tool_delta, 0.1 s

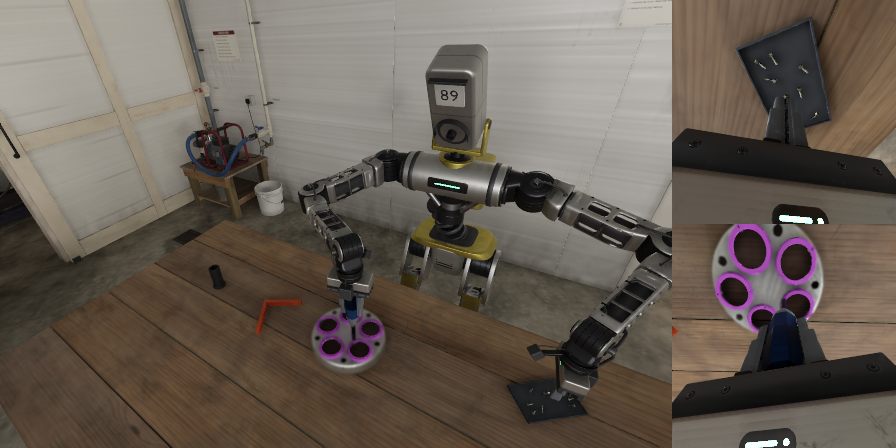R -3 680 635, 0 100 0, 94 0 -33, 33. L 471 801 453, -5 100 3, 45 0 89, 2. Base. Camera 854, -4 54 84, 100 7 0

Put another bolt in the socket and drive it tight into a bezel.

R501500501500499500490 L548496492497516502499 B500500500
